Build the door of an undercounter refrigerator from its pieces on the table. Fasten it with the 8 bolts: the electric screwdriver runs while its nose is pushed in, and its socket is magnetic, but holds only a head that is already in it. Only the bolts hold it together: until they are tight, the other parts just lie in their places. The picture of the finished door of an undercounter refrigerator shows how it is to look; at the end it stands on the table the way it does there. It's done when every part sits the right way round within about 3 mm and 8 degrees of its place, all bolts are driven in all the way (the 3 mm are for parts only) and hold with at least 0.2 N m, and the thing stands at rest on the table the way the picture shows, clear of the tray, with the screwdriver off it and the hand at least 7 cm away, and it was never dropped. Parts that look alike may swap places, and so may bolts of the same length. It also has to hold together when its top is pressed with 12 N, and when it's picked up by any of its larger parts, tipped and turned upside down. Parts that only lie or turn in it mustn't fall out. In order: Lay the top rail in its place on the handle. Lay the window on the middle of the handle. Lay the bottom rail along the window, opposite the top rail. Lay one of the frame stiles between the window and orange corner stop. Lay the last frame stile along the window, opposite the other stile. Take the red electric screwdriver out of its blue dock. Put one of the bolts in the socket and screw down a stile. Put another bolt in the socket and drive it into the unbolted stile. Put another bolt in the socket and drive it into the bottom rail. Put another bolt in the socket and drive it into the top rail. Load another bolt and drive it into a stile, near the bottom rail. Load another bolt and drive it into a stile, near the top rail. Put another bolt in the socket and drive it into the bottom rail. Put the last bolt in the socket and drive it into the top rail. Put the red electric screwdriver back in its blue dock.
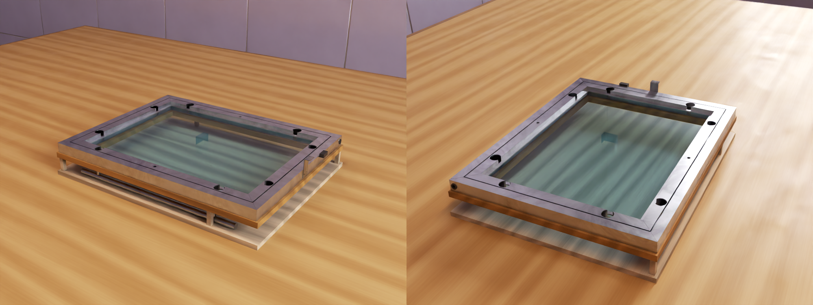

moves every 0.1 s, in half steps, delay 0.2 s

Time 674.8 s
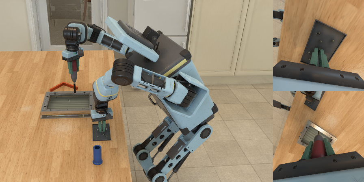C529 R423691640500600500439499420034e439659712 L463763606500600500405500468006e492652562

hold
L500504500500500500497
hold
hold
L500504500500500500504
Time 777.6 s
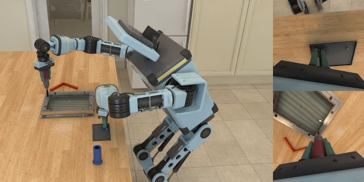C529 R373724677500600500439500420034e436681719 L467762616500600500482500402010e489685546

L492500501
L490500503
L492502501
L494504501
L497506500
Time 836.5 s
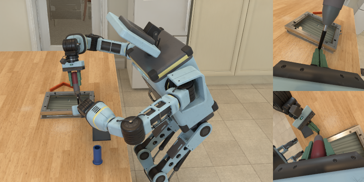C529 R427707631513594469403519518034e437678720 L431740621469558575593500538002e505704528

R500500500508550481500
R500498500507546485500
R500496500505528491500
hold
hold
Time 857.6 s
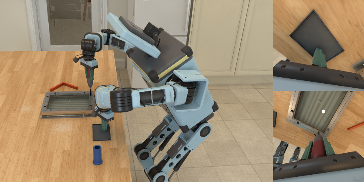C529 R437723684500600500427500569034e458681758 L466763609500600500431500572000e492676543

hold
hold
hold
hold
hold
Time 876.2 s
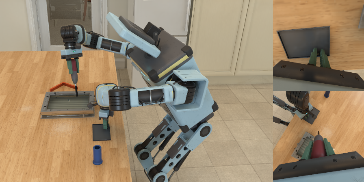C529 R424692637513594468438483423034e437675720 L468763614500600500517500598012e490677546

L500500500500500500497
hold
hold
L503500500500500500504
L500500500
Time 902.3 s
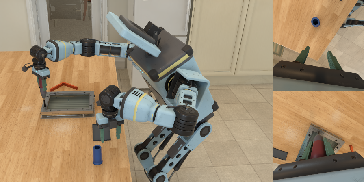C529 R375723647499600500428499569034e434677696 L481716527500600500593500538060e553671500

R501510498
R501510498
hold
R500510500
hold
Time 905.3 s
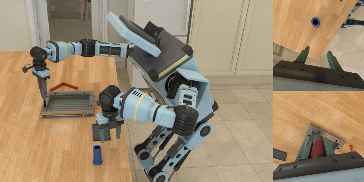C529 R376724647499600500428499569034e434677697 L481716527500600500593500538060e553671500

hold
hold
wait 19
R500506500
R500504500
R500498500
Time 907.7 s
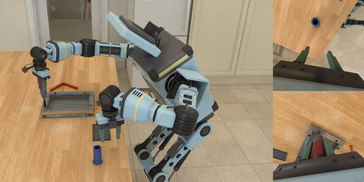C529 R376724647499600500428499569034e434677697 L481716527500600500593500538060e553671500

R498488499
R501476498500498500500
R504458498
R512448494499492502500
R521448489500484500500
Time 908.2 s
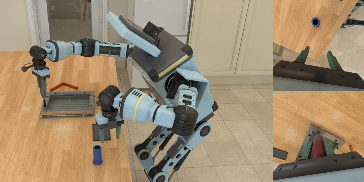C529 R375721647500600500427500569034e434676696 L481716527500600500593500538060e553671500

R536450483501472498500
R555454475500462500500
R570458468500454500500
R581462461500446500500
R587468456501440498500e504478508
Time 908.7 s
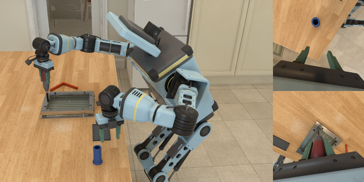C529 R383708643499600500415499553034e435670699 L481716527500600500593500538060e553671500

R589472458501436498500e505470504 Le500500500
R587476456500438497500
R585488459501440498500e505482491
R576484461500446500500e507470491
R563490471500456500500
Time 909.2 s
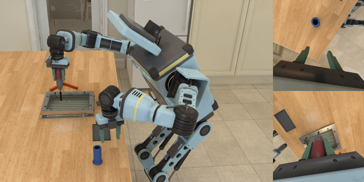C529 R406701632499600500400499500034e436665701 L481717527501600500593499538060e553671500

R546492477500468497500
R528498484500478497500
R515498491500488500500
R507498498
hold
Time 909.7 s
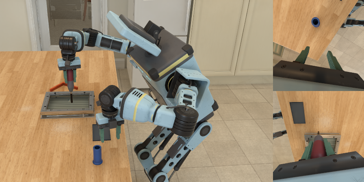C529 R421698624500600500407500463034e437661698 L481716527500600500593500538060e553671500

R500498500
hold
B500500502
B501501510
B502504523
B503506538
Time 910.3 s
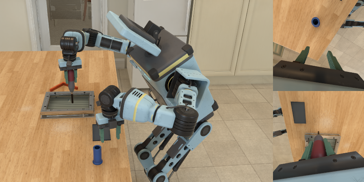C529 R422698623499600500408499462034e436661697 L481716527500600500593500538060e553671500

B504508551
B505509561
B506510568
B506511572
B506511572
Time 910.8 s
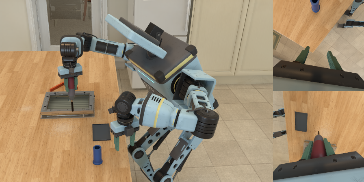C529 R427699599499600500415499448034e430661674 L501716512500600500586500552060e575671497

B506510568
B505509562
B504508553
B503506541
B503504527
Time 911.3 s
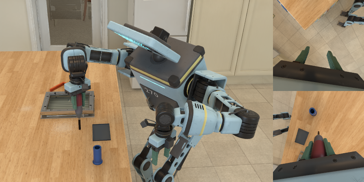C529 R444699560499600500431499427034e427661633 L537716495500600500569500572060e613671500

B501502512
hold
hold
hold
hold
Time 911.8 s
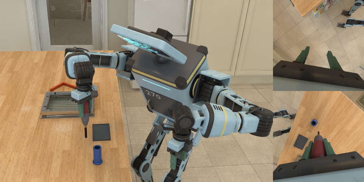C529 R452699548499600500438499422034e429661620 L551716492500600500563500578060e626671504

hold
hold
hold
hold
hold
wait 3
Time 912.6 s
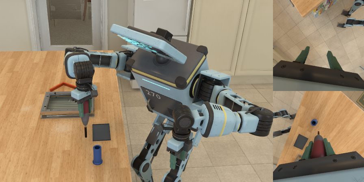C529 R452698548500600499438499422034e429661620 L551716492500600500563500578060e626671504

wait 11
R507496498
R516494495
R527492491
R536494490
R540498488501500498500
R540506488
R534516489
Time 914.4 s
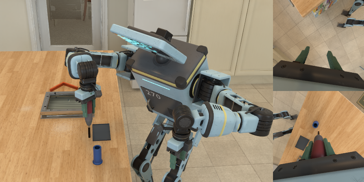C529 R457698547500600500438499422034e431661617 L551716492500600500563500578060e626671504

R525524491
R514528495
R504524501
R500516500
R500510500
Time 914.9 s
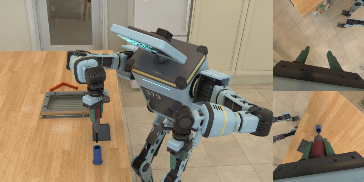C529 R465703544500600500438500422034e433663612 L551716492500600500563500578060e626671504

R500504500
hold
hold
hold
hold
hold
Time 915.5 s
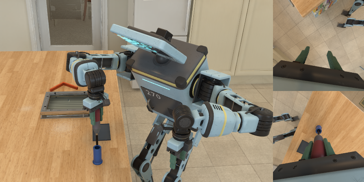C529 R465706544500600500438500422034e432664613 L551716492500600500563500578060e626671504

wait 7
R502500501
R503504500
R503514500
R503524500
R500534500
R499542502499500502500
R499546502
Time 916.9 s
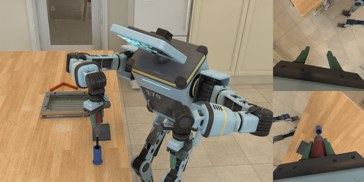C529 R465709544500600500438500422034e432666612 L551716492500600500563500578060e626671504

R503546500
R501542498
R500536500
R499530502
R502522501
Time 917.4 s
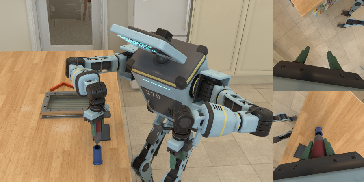C529 R465722544500600500438499422034e431672613 L551716492500600500563500578060e626671504

R502516501e500502500
R501510498
hold
R500500500
hold
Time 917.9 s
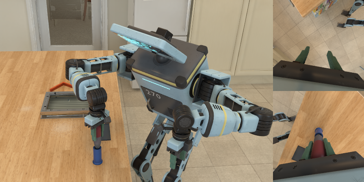C529 R465728544499600499438499422034e430675613 L551716492500600500563500578060e626670504

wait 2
R500500500
R500504500
R500508500
R500508500
R499508502
R500508500
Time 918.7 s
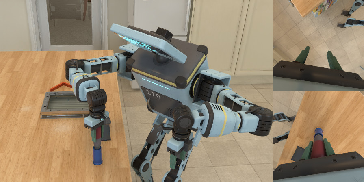C529 R465729544499600499438499422034e430676613 L551716492500600500563500578060e626671504

R500498500
hold
hold
hold
hold
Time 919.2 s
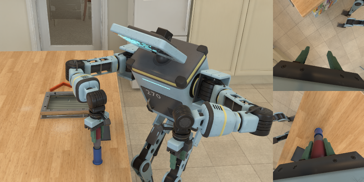C529 R465730544499600500438499422034e430676613 L551716492500600500563500578060e626671504

hold
hold
R503500500500500500525
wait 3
R500498500
R500494500
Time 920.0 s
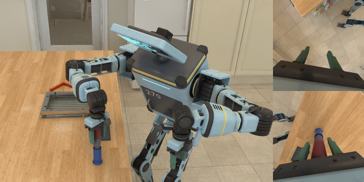C529 R465730544499600500438499422059e430676613 L551716492500600500563500578060e626671504

R500486500
R499474502
R499460502
R498446499
R500436497
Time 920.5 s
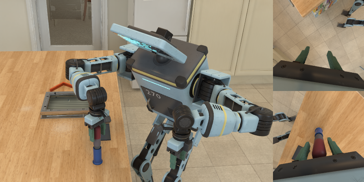C529 R465726544500600500438499422059e430675613 L551716492500600500563500578060e626671504

R501432498
R500434500
R499438502
R499450502
R499464502
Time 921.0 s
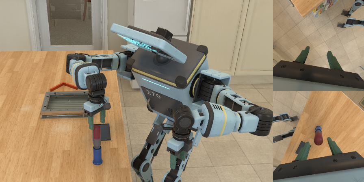C529 R465709544499600500438499422059e432667612 L551716492500600500563500578060e626671504

R500478500
hold
hold
hold
hold
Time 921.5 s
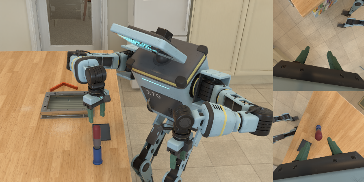C529 R465701544499600500438499422059e433662612 L551716492500600500563500578060e626671504

hold
hold
hold
hold
hold
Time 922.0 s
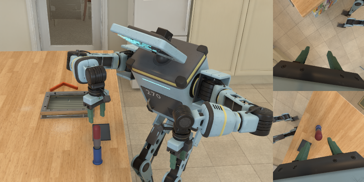C529 R465702544499600500438499422059e433662612 L551716492500600500563500578060e626671504

hold
hold
hold
hold
hold
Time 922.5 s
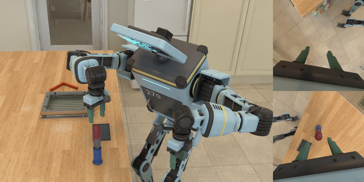C529 R465702544499600500438499422059e433662612 L551716492500600500563500578060e626671504

done
